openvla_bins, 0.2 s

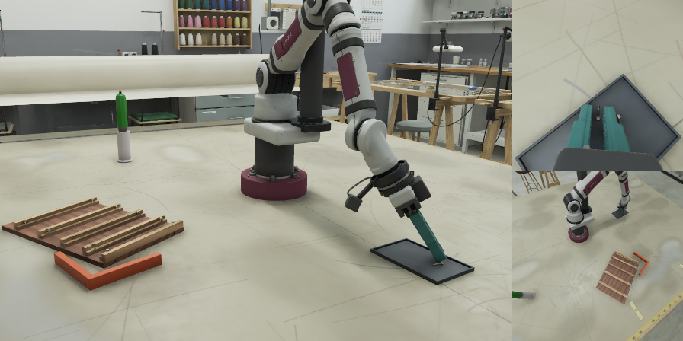R 319 142 859, 54 83 11, -21 25 -95, 12. Camera 379, 0 -97 -26

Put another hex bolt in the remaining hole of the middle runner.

128 128 128 128 128 128 0
